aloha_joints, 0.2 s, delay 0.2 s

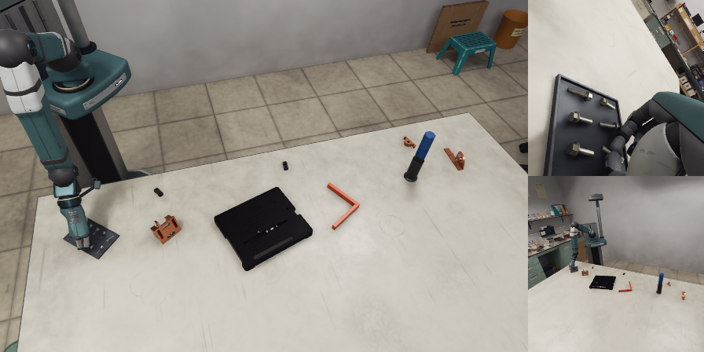R joints 51 51 120 -31 -16, 384 -392 0, -8 -17 -98, 78 -62 5, 0, tips 18 37 106, 20 51 108, 7 43 72. Torso joints 636. Base. Camera 1159 -664 1047, -30 57 -76, 88 47 0
[0.890, 0.883, 2.087, -0.538, -0.280, 0.00, 0.018, 0.037, 0.106, 0.020, 0.051, 0.108, 0.007, 0.043, 0.072, 0.636, 0.000, 0.000, 0.000]

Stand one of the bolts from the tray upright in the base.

[0.891, 0.871, 2.093, -0.532, -0.281, 0.00, 0.019, 0.040, 0.104, 0.020, 0.048, 0.106, 0.007, 0.043, 0.069, 0.636, 0.000, 0.000, 0.000]
